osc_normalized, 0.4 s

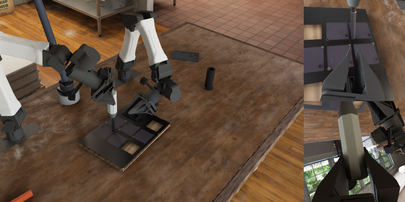R 353 -49 204, 45 66 -60, -72 67 19, 34. L 340 52 87, -15 -85 -50, -98 18 0, 12. Camera 1034 -653 883, -51 62 -60, 75 66 4

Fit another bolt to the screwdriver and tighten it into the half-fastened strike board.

[0.179, -0.172, -0.071, 0.246, 0.254, 0.004, 0.37, 0.000, 0.000, 0.000, 0.000, 0.000, 0.000, 0.68]
